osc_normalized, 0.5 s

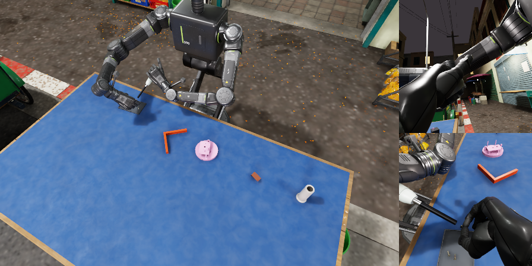R 470 -181 87, -60 -10 -80, 10 97 -20, 0, tips 18 38 106, 19 51 108, 7 44 69, -10 41 61, -21 40 55. L 255 -179 166, -58 -77 -28, -17 45 -88, 0, tips 67 -95 79, 21 -45 85, 5 -36 77, -11 -34 72, -29 -45 74. Base. Camera 1132 586 1065, -52 -28 -81, -46 89 -1

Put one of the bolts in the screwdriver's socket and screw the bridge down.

[0.000, 0.000, 0.000, 0.000, 0.000, 0.000, 1.00, 0.000, 0.000, 0.000, 0.000, 0.000, 0.000, 0.001, 0.007, -0.024, 0.000, 0.011, -0.023, -0.001, 0.004, -0.021, 0.000, 0.000, 0.000, 0.000, 0.000, 0.000, 1.00, 0.000, 0.000, 0.000, 0.000, 0.000, 0.000, 0.000, 0.000, 0.000, 0.000, 0.000, 0.000, 0.000, 0.000, 0.000, 0.000, 0.000, 0.000]
